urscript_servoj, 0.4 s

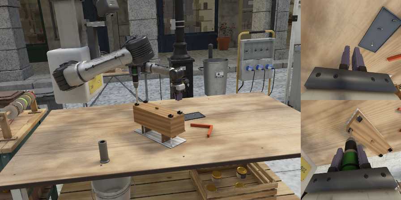R joints 107 11 -84 121 110 -89 15, 307 43 348, 0 0 -100, 99 11 0, 33. L joints 68 52 -78 97 73 -86 83, 541 317 111, 5 4 -100, 63 -77 0, 10. Torso joints 301. Base. Camera 564 -1317 629, -13 94 -30, 99 11 -6
servoj([1.8723, 0.1850, -1.4594, 2.1047, 1.9187, -1.5589, 0.2532]) # right
rq_move(165) # right
servoj([1.1891, 0.9151, -1.3534, 1.6916, 1.2721, -1.5041, 1.4509]) # left
rq_move(227) # left
set_torso([0.301])
set_base([0.000, 0.000, 0.0000])

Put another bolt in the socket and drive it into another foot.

servoj([1.8736, 0.1843, -1.4581, 2.1036, 1.9210, -1.5592, 0.2566]) # right
rq_move(254) # right
servoj([1.1500, 0.6691, -1.3502, 1.4001, 1.2316, -1.4732, 1.6158]) # left
set_base([0.000, 0.000, 0.0001])
